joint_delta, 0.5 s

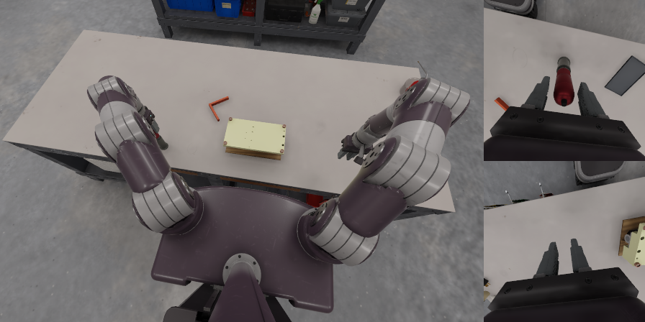R joints 27 43 36 79 0 23 -27, 427 -368 215, -1 1 -100, 0 100 1, 27. L joints 42 69 21 49 0 41 -41, 444 527 178, -1 -1 -100, 0 100 -1, 56. Torso joints 897. Base. Camera 2 11 988, 39 6 -92, 16 -99 0

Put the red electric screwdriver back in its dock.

L500393507566500536500500 B500500500
